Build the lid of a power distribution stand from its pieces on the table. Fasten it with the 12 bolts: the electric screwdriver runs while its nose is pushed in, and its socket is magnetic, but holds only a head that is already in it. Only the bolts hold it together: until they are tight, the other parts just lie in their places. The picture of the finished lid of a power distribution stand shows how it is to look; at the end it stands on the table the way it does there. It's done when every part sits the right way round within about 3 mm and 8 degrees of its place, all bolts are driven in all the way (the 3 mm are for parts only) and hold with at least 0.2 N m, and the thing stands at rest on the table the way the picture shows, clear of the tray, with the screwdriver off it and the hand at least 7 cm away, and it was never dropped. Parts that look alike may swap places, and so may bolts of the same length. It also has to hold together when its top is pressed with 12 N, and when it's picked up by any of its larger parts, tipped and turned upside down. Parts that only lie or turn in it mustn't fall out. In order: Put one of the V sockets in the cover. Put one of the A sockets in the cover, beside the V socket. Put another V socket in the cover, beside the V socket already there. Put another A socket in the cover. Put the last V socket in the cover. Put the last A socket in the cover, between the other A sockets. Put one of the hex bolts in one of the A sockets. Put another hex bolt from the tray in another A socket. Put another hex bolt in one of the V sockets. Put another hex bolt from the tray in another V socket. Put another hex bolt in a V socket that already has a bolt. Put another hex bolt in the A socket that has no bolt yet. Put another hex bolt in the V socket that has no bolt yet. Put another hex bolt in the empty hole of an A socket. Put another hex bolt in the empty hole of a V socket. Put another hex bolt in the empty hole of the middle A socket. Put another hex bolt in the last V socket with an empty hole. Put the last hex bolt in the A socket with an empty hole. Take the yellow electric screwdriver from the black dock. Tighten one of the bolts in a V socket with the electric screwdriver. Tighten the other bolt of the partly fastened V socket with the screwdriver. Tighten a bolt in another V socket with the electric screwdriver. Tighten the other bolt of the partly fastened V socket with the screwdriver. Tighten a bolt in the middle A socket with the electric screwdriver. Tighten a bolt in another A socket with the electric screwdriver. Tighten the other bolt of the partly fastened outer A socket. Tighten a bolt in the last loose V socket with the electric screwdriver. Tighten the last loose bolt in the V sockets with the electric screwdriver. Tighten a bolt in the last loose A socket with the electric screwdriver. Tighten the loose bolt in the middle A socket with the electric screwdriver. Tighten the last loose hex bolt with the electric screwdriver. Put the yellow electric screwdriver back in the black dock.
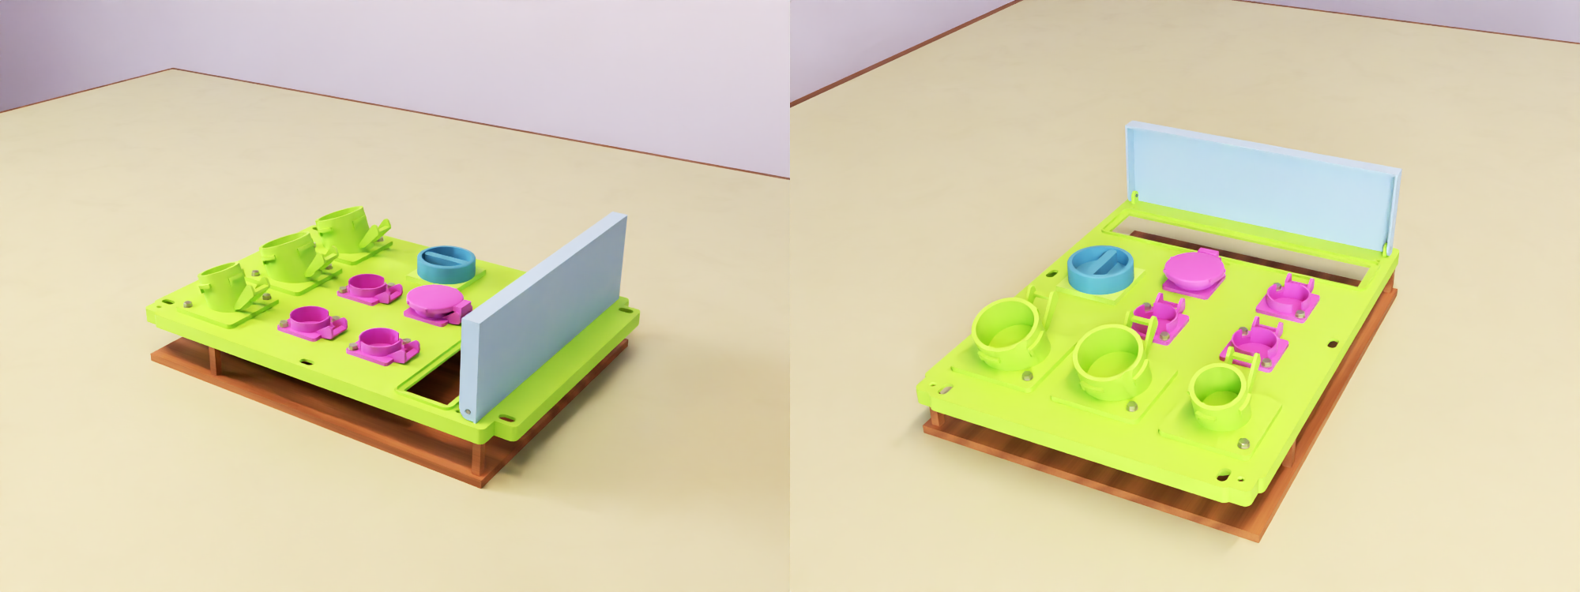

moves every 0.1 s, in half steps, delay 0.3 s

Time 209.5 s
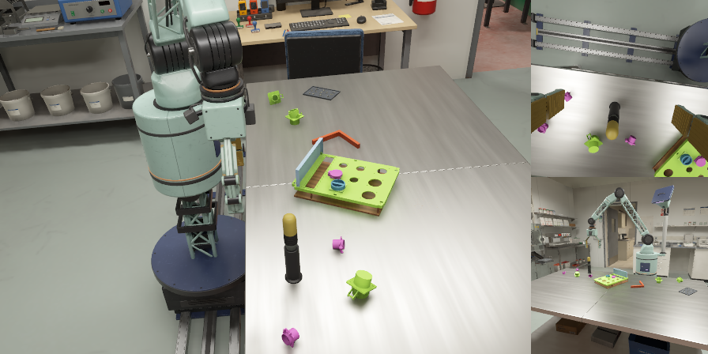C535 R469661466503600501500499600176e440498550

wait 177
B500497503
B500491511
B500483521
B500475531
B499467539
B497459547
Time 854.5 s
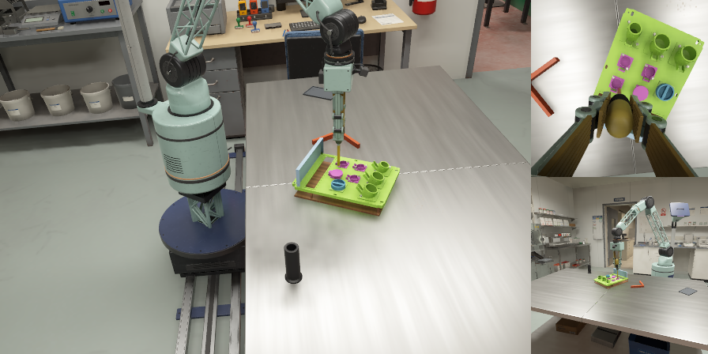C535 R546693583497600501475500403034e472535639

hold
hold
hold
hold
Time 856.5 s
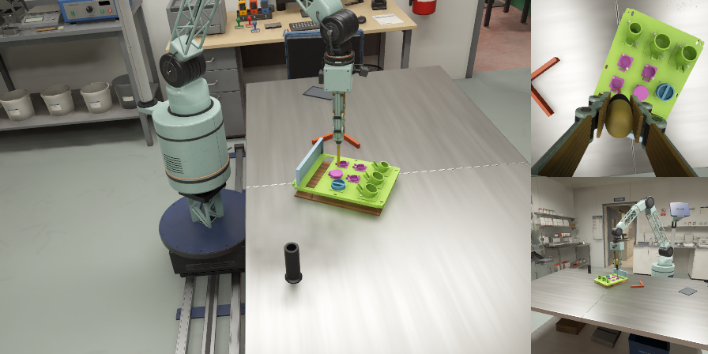C535 R546693583497600501475500403034e473535639

hold
R500504500
R500502500
R500500500500496500500
R500500500500490500500
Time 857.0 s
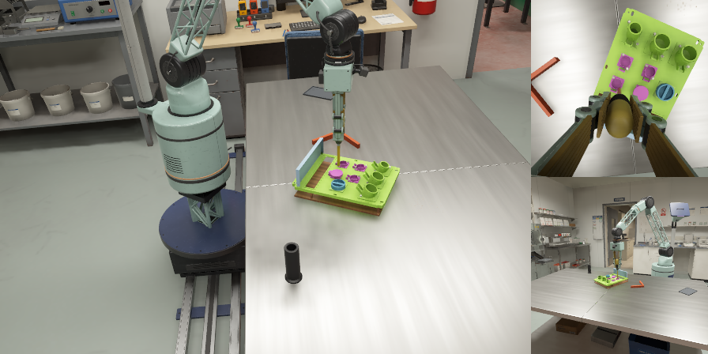C535 R546693583497600501475500403034e472535639

R500498500
R500498500500496500500
R500494500
R502492499
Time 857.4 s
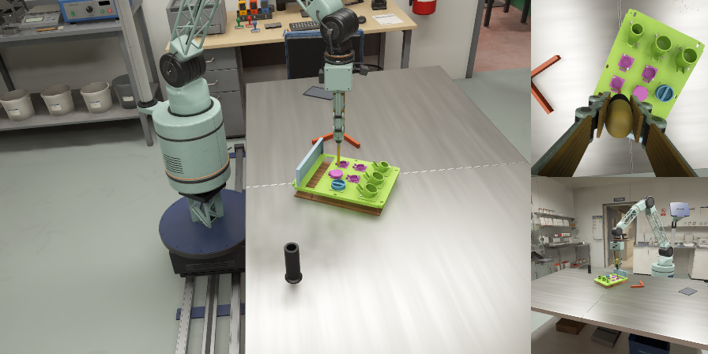C535 R546693583497600501479500402034e472534639

hold
R500494500
hold
hold
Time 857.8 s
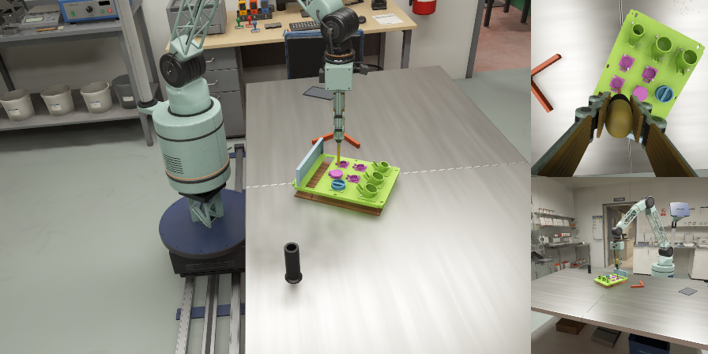C535 R546692583497600501480500402034e472534639

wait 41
R500494500
R502490499
R511478504
R524468508
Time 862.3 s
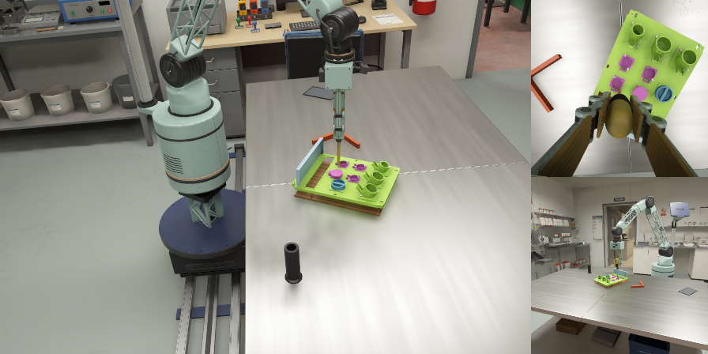C535 R546692583497600501480500402034e472534639

R538468514
R546480517
R535500512
R514514506
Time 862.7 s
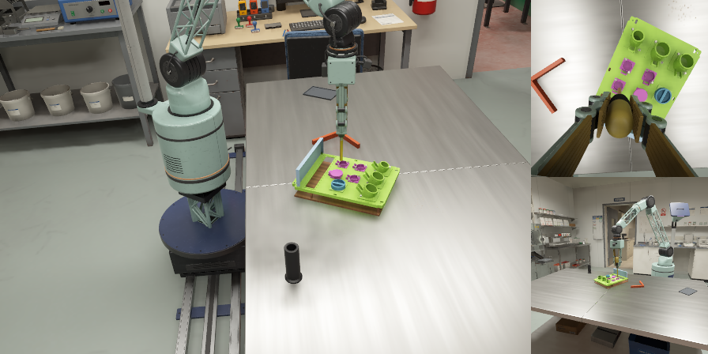C535 R549687584497600501480500402034e472533641

R500520500
R497516499
R497510499
R499508498
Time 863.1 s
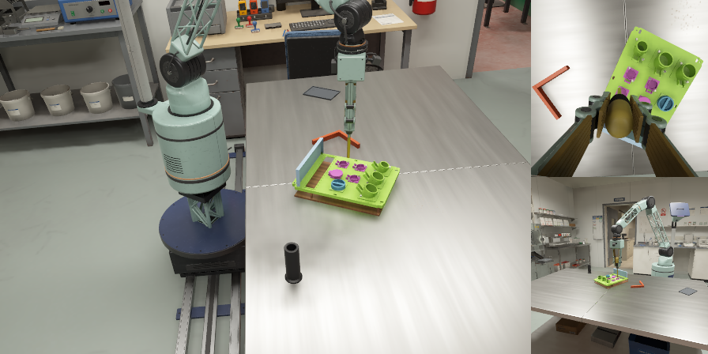C535 R555688586496600501480500402034e476535642

R500506500
R500504500
hold
R500500500
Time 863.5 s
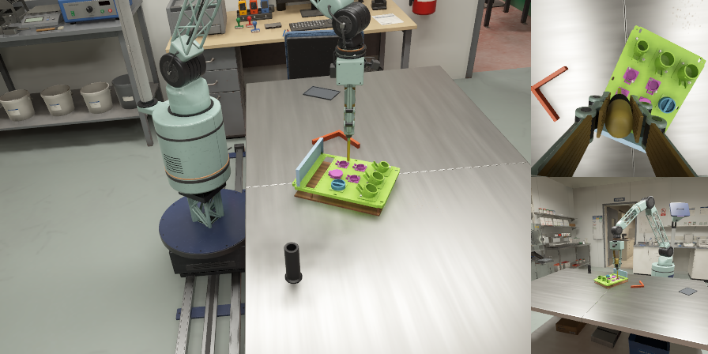C535 R555690586497600501480500402034e476536641

R501500502
R501502502
R500502500
hold
hold
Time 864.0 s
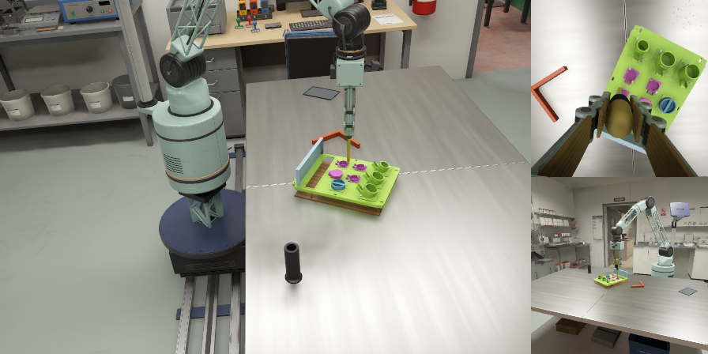C535 R555691586497600501480500402034e477536640

R500500500
hold
hold
hold
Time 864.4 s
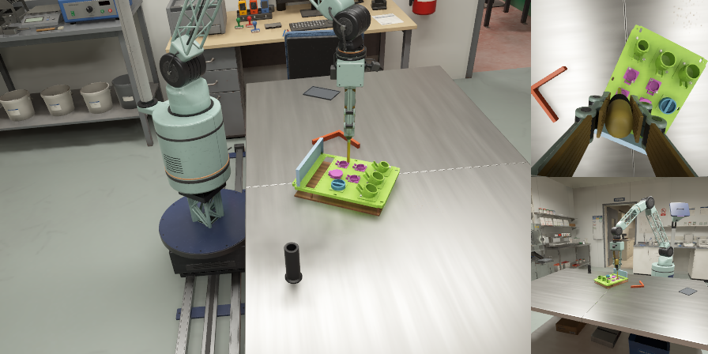C535 R555691586497600501480500402034e477536640

hold
hold
hold
R500502500
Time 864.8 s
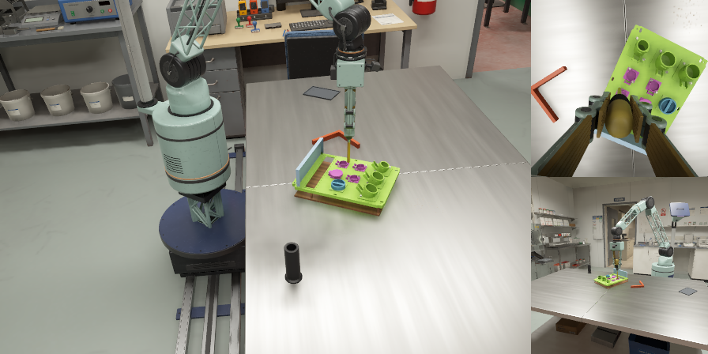C535 R555692586496600501480500402034e477536640

R500506500
R500510500
R500510500
R500510500
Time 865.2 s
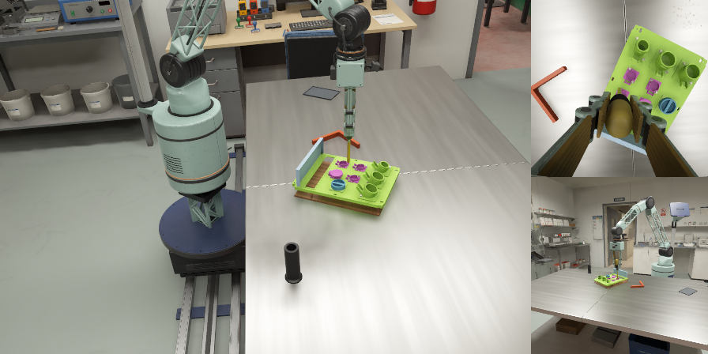C535 R555692586497600501480500402034e477536640

hold
R500510500
hold
hold
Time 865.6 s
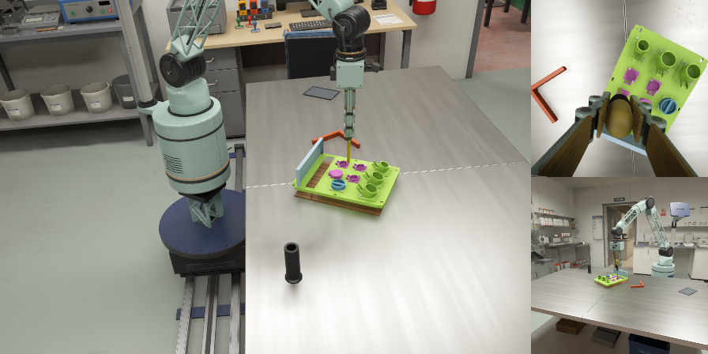C535 R555692586497600501480500402034e477537640

R500510500
hold
R500510500
hold
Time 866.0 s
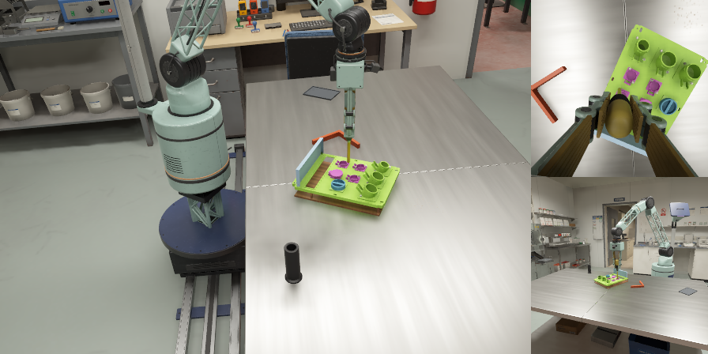C535 R555693586497600501480500402034e477537640

hold
hold
hold
hold
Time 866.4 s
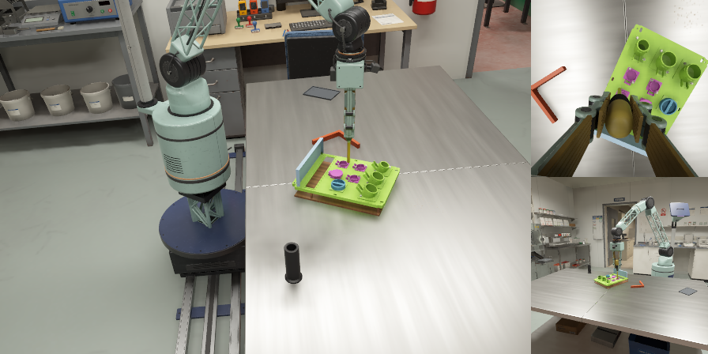C535 R555693586497600501480500402034e477537640

hold
R500510500
hold
R500510500
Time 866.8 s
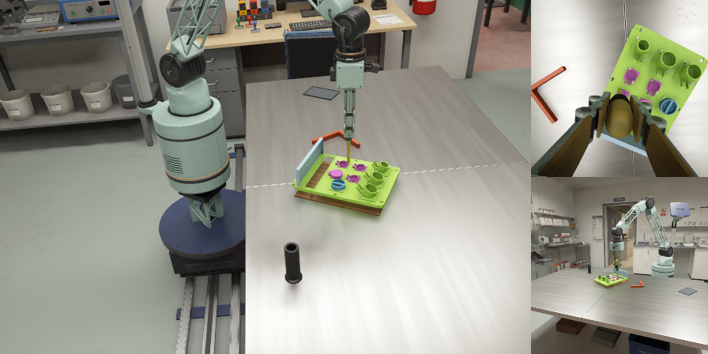C535 R555693586497600501480500402034e477537640

R500510500
hold
hold
hold
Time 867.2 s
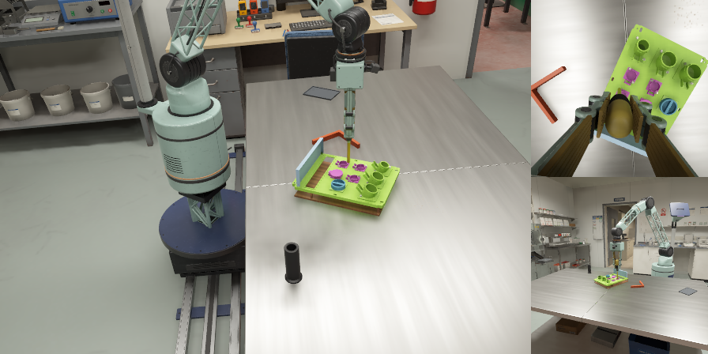C535 R555693586497600501480500402034e477537640

hold
hold
hold
hold
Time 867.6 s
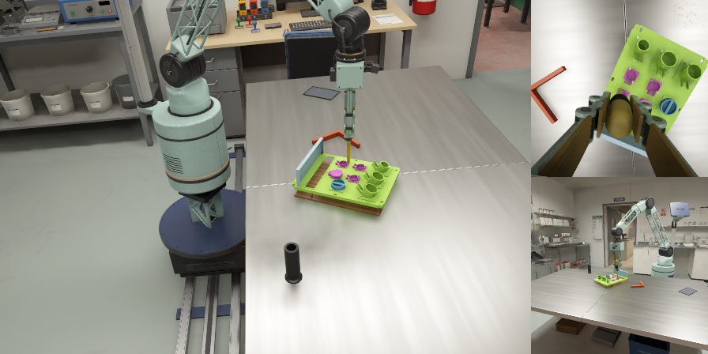C535 R555693586497600501480500402034e477537640

hold
hold
hold
hold
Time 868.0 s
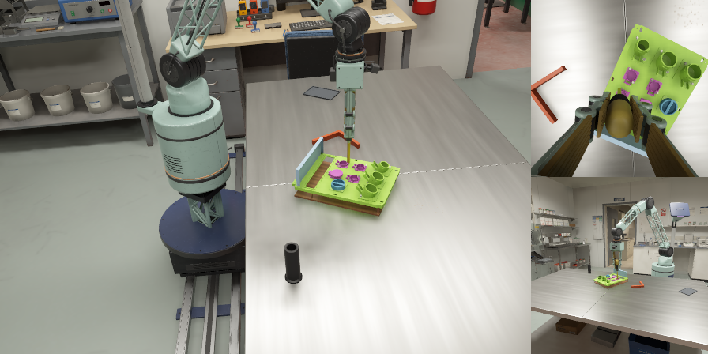C535 R555693586497600501480500402034e477537640

hold
hold
hold
hold
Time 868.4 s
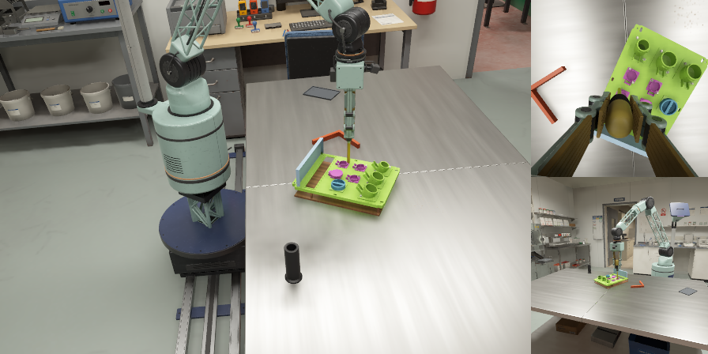C535 R555693586497600501480500402034e478537640

hold
hold
hold
hold
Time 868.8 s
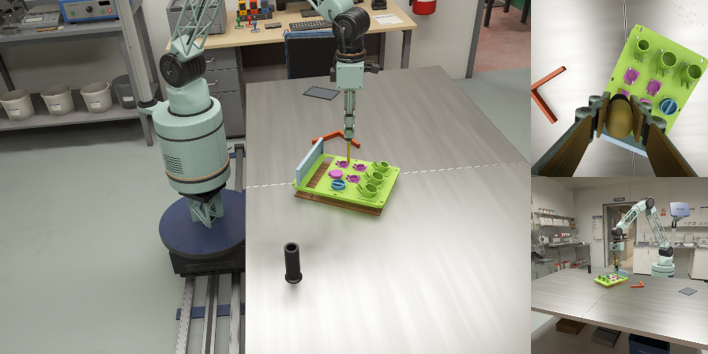C535 R555693586497600501480500402034e478537640

hold
hold
hold
hold
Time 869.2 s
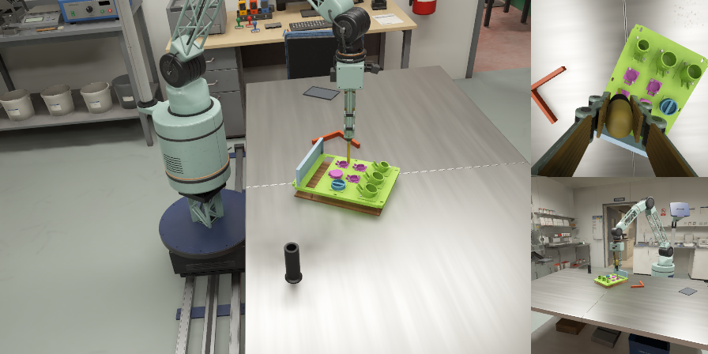C535 R555693586497600501480500402034e478537640

hold
hold
hold
hold
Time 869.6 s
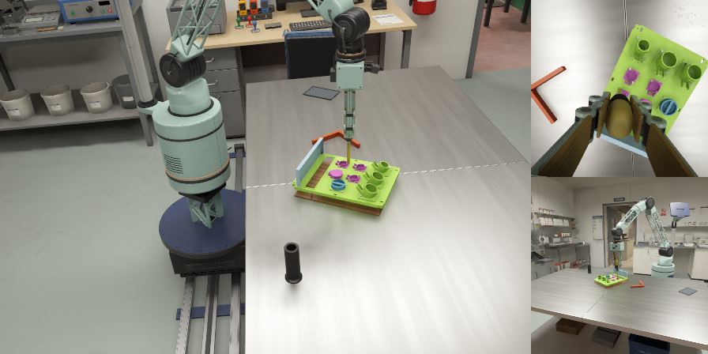C535 R555693586497600501480500402034e478537640

hold
hold
hold
R500504500
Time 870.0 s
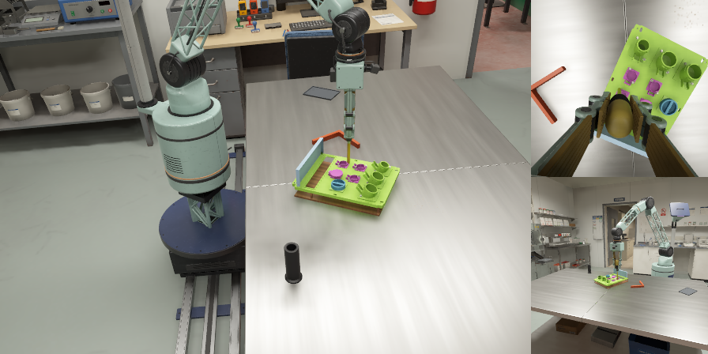C535 R555693586497600501480500402034e477537640

R500502500
R500500500500498500500
R500498500500492500500
R502498499500490500500
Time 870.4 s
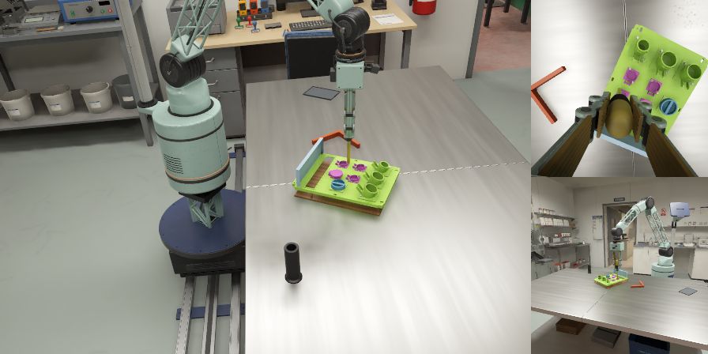C535 R555693586497600501480500402034e477537640

R502496499
R502494499
R499490498
R499490498
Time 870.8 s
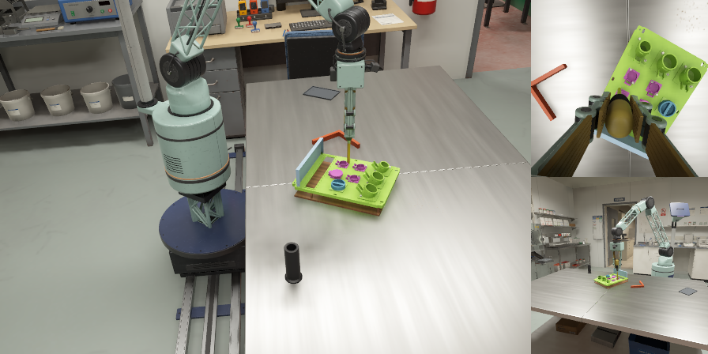C535 R555693586497600501485500401034e477537640

hold
hold
hold
hold
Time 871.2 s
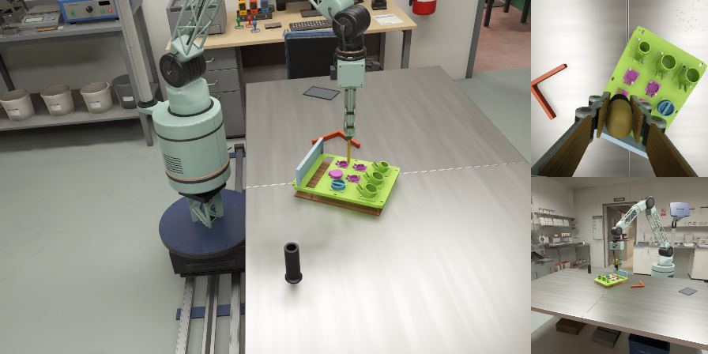C535 R555691585497600501485500401034e477536640

hold
hold
hold
hold
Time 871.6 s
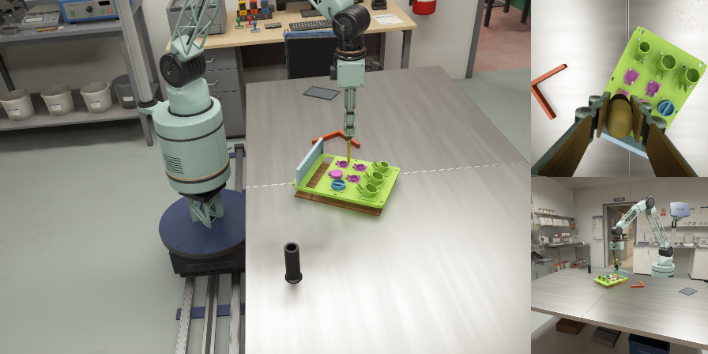C535 R555691585497600501485500401034e477536640

hold
hold
hold
hold
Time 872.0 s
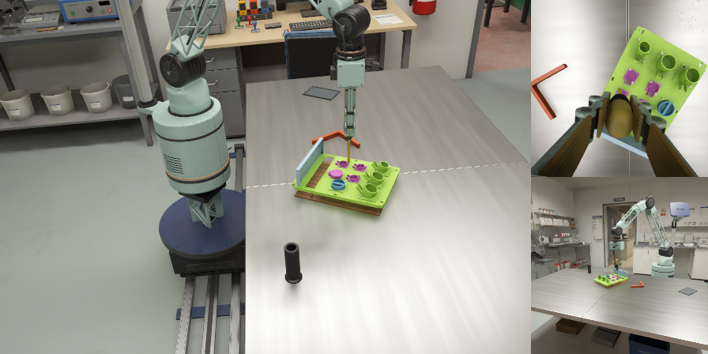C535 R555691585497600501485500401034e477536640

hold
hold
hold
hold
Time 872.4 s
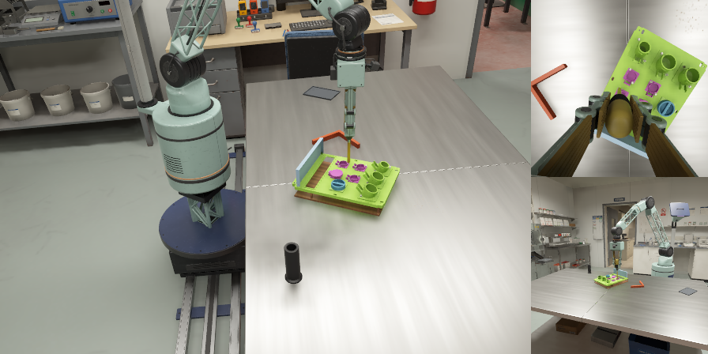C535 R555691585497600501485500401034e477536640

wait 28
R500496500
R500492500
R503486496
R507476487
R513468473
R522472458
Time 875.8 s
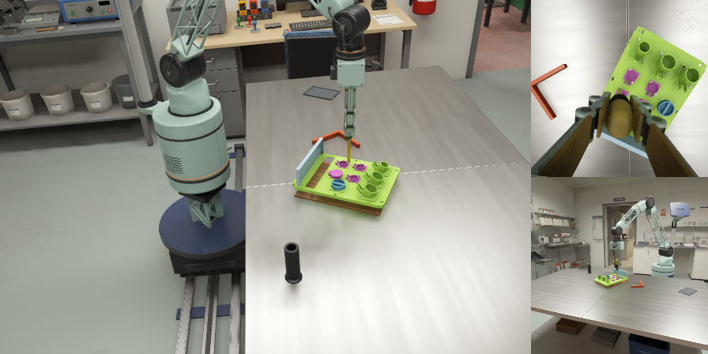C535 R555691585497600501485500401034e477536640

R524486454
R516506470
R505516488
R499518498
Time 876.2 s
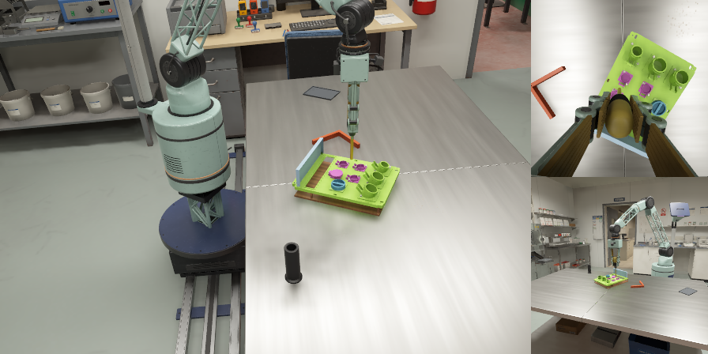C535 R557686580497600501485500401034e477537639

R498512501
R499510503
R499506503
R500506500
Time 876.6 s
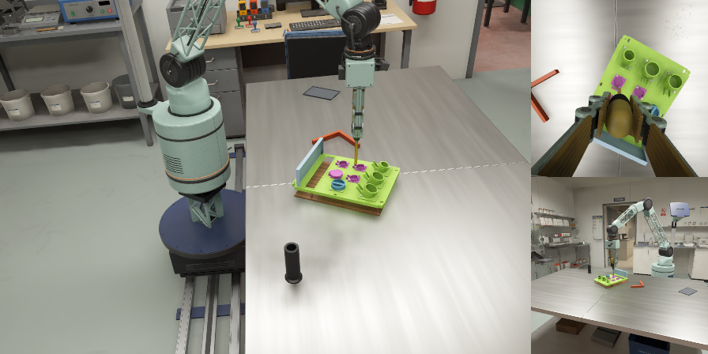C535 R559688576497600501485500401034e479540635

R500504500
hold
R500500500
R500500500
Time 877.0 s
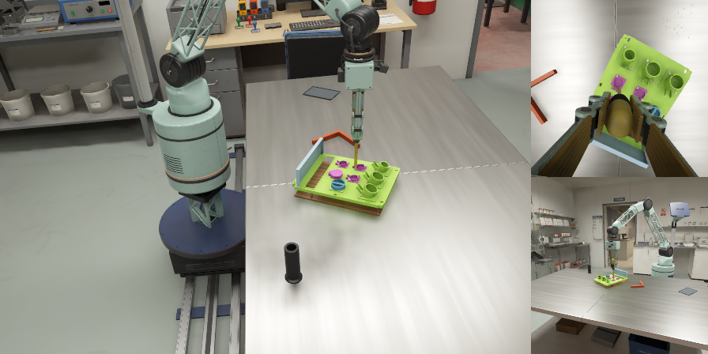C535 R559690577497600500485500401034e480540635

R500502500
R499500498
R499500498
R500500496
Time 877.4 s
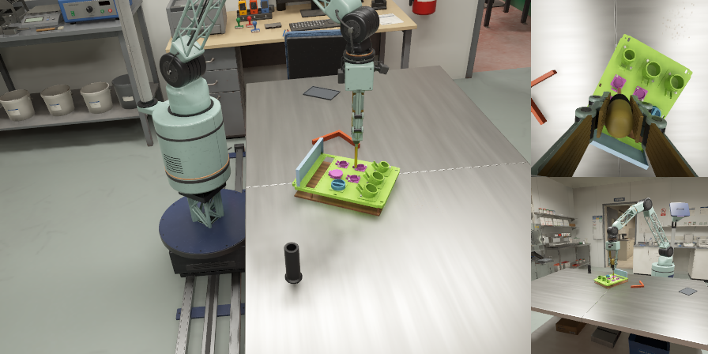C535 R559691576497600501485500401034e480540635

hold
hold
hold
hold
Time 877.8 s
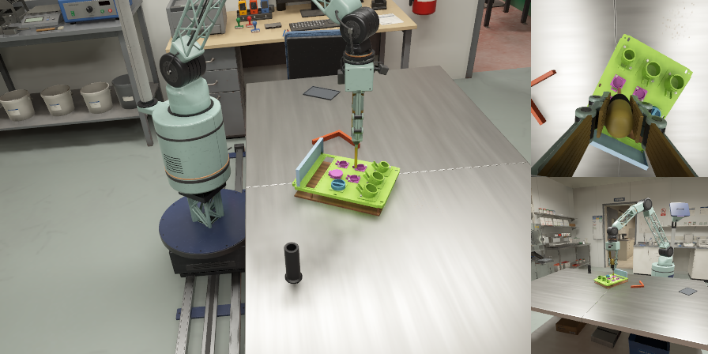C535 R559691576497600501485500401034e480541635

hold
hold
R500500500
R499502498
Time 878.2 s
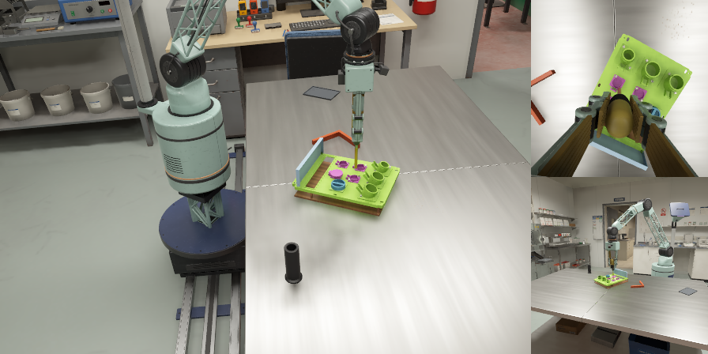C535 R559691576497600501485500401034e480541635

R499506498
R499508498
R500510500
R500510500
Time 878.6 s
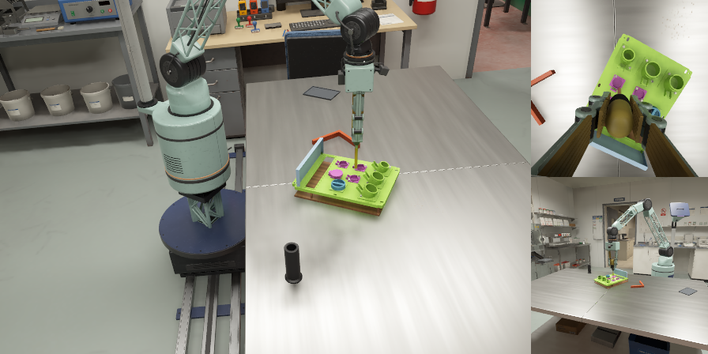C535 R559692576497600501485500401034e480541634

R500510500
R500510500
hold
R500510500
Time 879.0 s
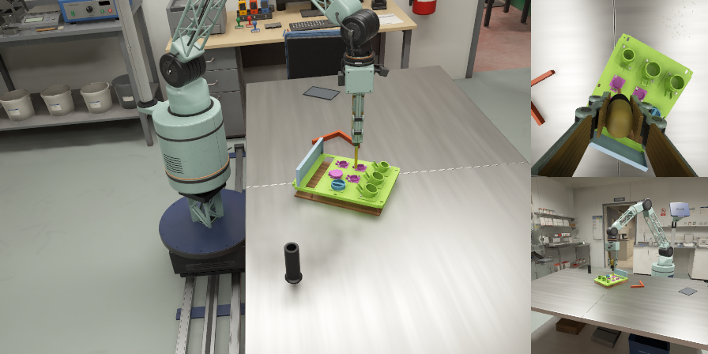C535 R559692576497600501485501401034e481541634

hold
hold
hold
hold
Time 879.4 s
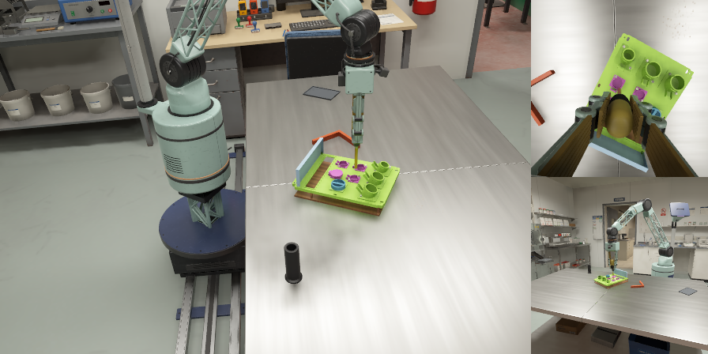C535 R559693576497600501485501401034e481542634

hold
hold
hold
hold
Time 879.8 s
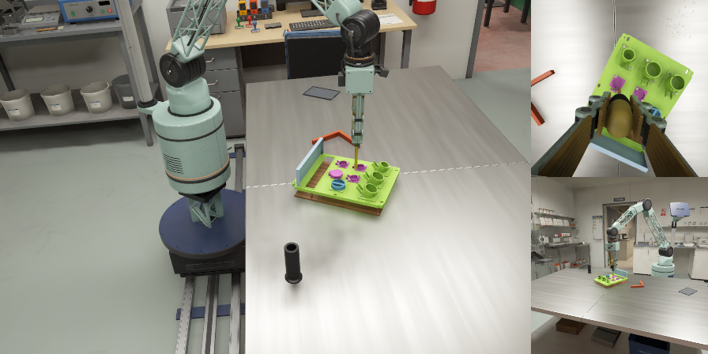C535 R559693576497600501485501401034e481542634

hold
R498510501
hold
R501510502
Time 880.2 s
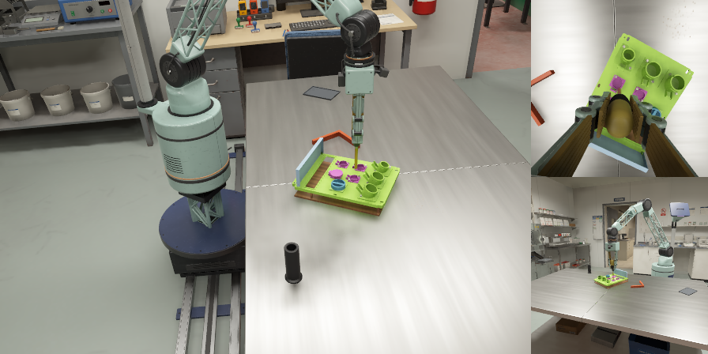C535 R559693576497600501485501401034e481542634

hold
hold
hold
hold
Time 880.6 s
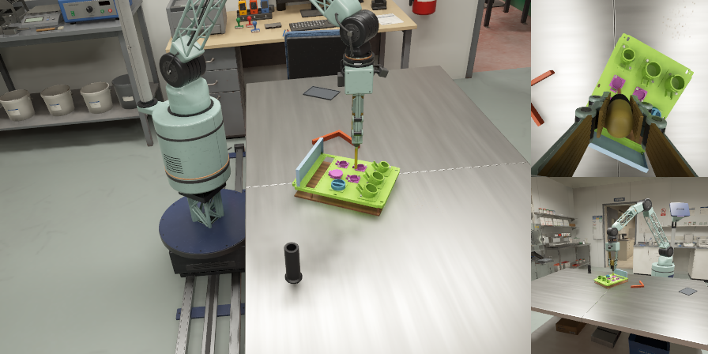C535 R559693576497600501485500401034e481541634

hold
hold
hold
hold
